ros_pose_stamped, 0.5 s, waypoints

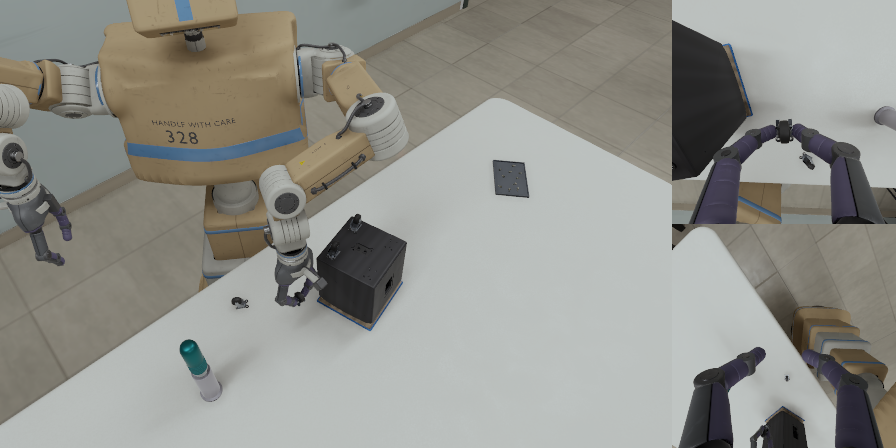R 350 -279 313, 0 0 -100, -100 0 0, 42, tips 0 -30 146, 0 29 146. L 408 156 141, 1 0 -100, 66 -75 0, 14, tips 0 16 146, 0 -15 146. Base. Camera 979 184 1038, -65 6 -76, 12 99 -2
right_pose: {position: {x: 0.3501, y: -0.2786, z: 0.3134}, orientation: {x: -0.707, y: 0.708, z: 0.002, w: 0.001}}
right_gripper: {position: 0.0420}
right_thumb: {thumb_x: 0.0000, thumb_y: -0.0297, thumb_z: 0.1459}
right_index: {index_x: 0.0000, index_y: 0.0289, index_z: 0.1464}
left_pose: {position: {x: 0.4080, y: 0.1558, z: 0.1414}, orientation: {x: -0.937, y: -0.350, z: -0.006, w: 0.000}}
left_gripper: {position: 0.0143}
left_thumb: {thumb_x: 0.0000, thumb_y: 0.0161, thumb_z: 0.1455}
left_index: {index_x: 0.0000, index_y: -0.0148, index_z: 0.1458}
base: {forward: 0.0000, left: 0.0000, turn_left: 0.000}

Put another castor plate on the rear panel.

right_pose: {position: {x: 0.3499, y: -0.2789, z: 0.3133}, orientation: {x: -0.706, y: 0.708, z: 0.002, w: 0.001}}
right_gripper: {position: 0.0426}
right_thumb: {thumb_x: 0.0000, thumb_y: -0.0296, thumb_z: 0.1458}
right_index: {index_x: 0.0000, index_y: 0.0297, index_z: 0.1463}
left_pose: {position: {x: 0.3989, y: 0.2165, z: 0.2236}, orientation: {x: -0.702, y: -0.712, z: -0.007, w: 0.005}}
left_gripper: {position: 0.0000}
left_thumb: {thumb_x: 0.0000, thumb_y: 0.0011, thumb_z: 0.1392}
left_index: {index_x: 0.0000, index_y: 0.0072, index_z: 0.1358}
